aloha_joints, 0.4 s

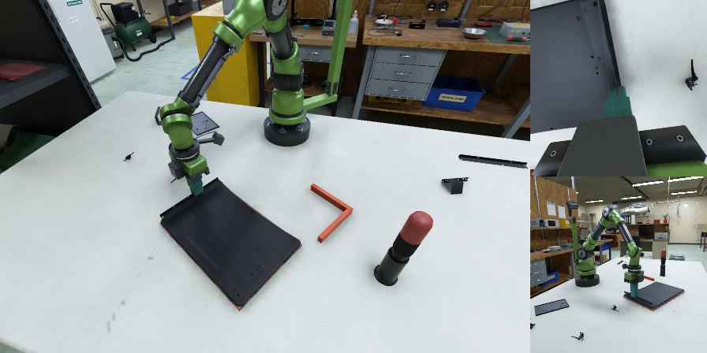R joints 44 35 -30 105 9 54 -28, 159 -389 42, -1 0 -100, -95 -31 1, 0. Camera 678 -441 542, -65 33 -69, 47 88 -2
[0.764, 0.613, -0.527, 1.832, 0.151, 0.934, -0.484, 0.00]

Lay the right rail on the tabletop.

[0.767, 0.622, -0.521, 1.844, 0.170, 0.901, -0.482, 0.03]
